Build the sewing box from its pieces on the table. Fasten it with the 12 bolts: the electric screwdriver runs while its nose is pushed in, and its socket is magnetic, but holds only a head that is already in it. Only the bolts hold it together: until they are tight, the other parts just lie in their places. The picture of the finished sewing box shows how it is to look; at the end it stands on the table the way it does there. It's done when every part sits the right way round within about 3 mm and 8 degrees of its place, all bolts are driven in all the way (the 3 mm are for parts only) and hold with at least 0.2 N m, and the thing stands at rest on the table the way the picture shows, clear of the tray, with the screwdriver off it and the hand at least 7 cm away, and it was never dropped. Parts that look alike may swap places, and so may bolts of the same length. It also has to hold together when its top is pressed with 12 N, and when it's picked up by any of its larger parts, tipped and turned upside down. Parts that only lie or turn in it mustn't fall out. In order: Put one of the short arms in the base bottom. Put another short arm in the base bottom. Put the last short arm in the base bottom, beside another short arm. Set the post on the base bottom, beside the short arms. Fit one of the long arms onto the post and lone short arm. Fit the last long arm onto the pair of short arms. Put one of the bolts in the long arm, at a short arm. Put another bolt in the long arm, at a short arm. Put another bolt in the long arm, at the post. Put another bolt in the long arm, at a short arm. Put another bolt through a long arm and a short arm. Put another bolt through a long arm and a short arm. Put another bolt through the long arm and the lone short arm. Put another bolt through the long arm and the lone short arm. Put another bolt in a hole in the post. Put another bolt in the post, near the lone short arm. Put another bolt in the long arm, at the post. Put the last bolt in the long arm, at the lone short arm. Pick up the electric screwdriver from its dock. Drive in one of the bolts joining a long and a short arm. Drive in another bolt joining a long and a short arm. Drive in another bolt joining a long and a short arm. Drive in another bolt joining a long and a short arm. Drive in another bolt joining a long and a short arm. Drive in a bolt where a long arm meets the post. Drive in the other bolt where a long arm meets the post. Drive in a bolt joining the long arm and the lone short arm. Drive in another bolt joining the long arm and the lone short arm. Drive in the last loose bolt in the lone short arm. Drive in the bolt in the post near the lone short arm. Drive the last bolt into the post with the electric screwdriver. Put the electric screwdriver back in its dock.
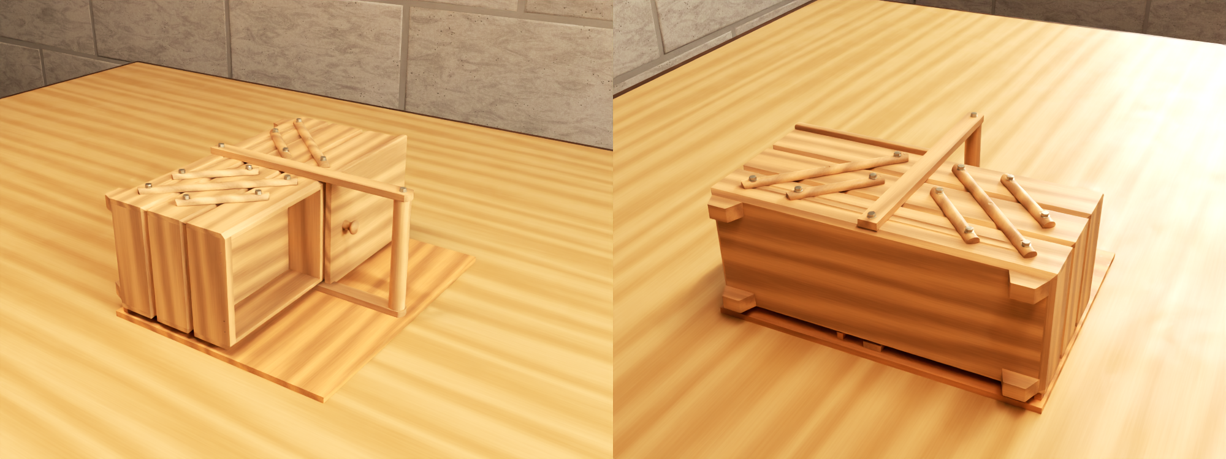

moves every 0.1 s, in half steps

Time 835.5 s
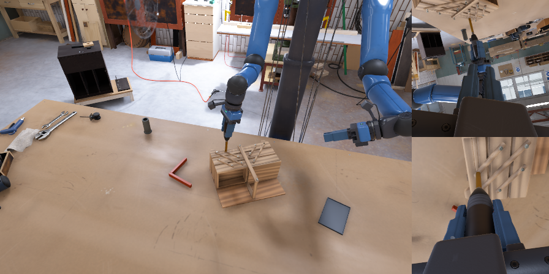C541 R520674459486599495533500406033e557630536 L605646420416547527452460422010e666615482

hold
hold
hold
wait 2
R500498500
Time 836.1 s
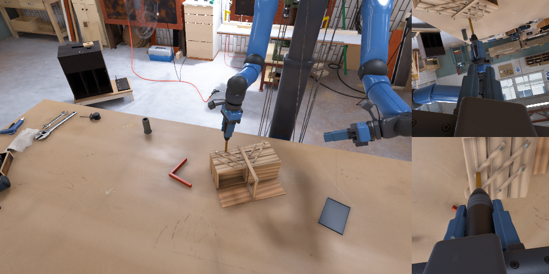C541 R520674459486599495533500406033e557630536 L605646420416547527452460422010e666615482

R498484501
R488476498
R470468495
R461474494
